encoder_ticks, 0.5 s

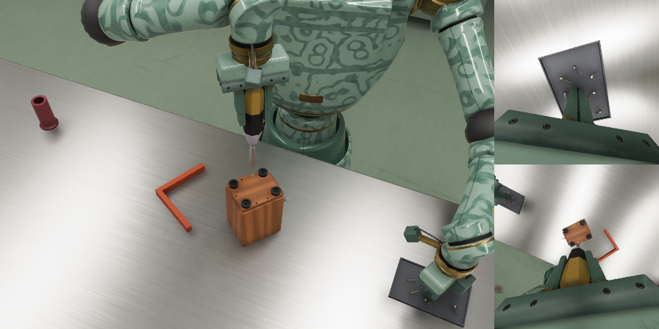R joints 110 31 -72 108 147 -133 104, 464 -105 323, 12 5 -99, 39 -92 0, 33. L joints 61 26 -41 67 87 -120 107, 599 278 15, 0 0 -100, -71 71 0, 2. Torso joints 259. Base. Camera 1066 -32 933, -62 -9 -78, -14 99 0
3294,2399,1233,3273,3725,537,3236,33,2737,2348,1585,2808,3039,685,3267,2,259,0,0,2048

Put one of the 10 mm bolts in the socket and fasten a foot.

3296,2400,1233,3272,3727,537,3237,0,2736,2388,1625,2871,3099,681,3349,0,259,0,0,2048
